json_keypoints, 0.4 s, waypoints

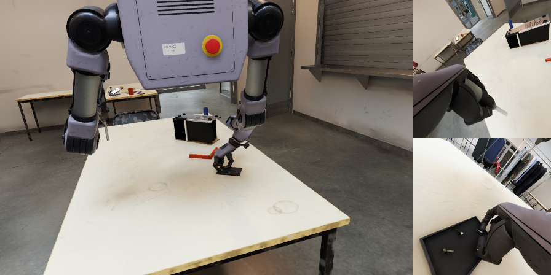R 444 -183 1, -2 9 -100, -1 100 9, 3, tips 16 34 107, 22 60 110, 5 44 74, -11 40 66, -27 38 59. L 475 327 365, 0 0 -100, -100 0 0, 25, tips 15 -20 124, 22 -61 125, 5 -59 125, -12 -43 56, -28 -40 51. Base. Camera -713 88 591, 93 -16 -33, -20 -98 -7
{"right": {"points": [446.2, -194.3, 120.0, 444.0, -194.2, -0.5, 443.7, -171.7, 1.7], "thumb": [15.9, 34.3, 107.2], "index": [22.0, 60.1, 109.9], "middle": [5.0, 43.7, 73.9], "ring": [-11.3, 39.9, 65.9], "little": [-27.1, 37.7, 59.2]}, "left": {"points": [476.0, 327.3, 485.0, 453.1, 327.0, 365.1, 497.9, 327.0, 364.9], "thumb": [15.2, -20.4, 124.0], "index": [21.7, -61.5, 125.3], "middle": [5.0, -59.0, 125.4], "ring": [-11.8, -42.9, 55.6], "little": [-27.8, -40.2, 51.2]}, "base": [0.0, 0.0, 0.000]}

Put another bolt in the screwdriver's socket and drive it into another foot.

{"right": {"points": [447.7, -200.3, 118.8, 445.7, -200.8, -1.7, 445.4, -177.2, 0.5], "thumb": [15.0, 32.8, 109.1], "index": [21.9, 59.4, 109.4], "middle": [5.0, 43.7, 74.0], "ring": [-11.4, 39.6, 66.1], "little": [-27.3, 37.6, 59.3]}, "left": {"points": [476.2, 327.5, 486.3, 460.6, 327.1, 366.3, 490.8, 327.1, 366.2], "thumb": [19.7, -61.4, 108.0], "index": [19.7, -40.1, 116.1], "middle": [5.0, -41.1, 116.1], "ring": [-11.7, -42.9, 55.5], "little": [-27.4, -39.8, 51.4]}}
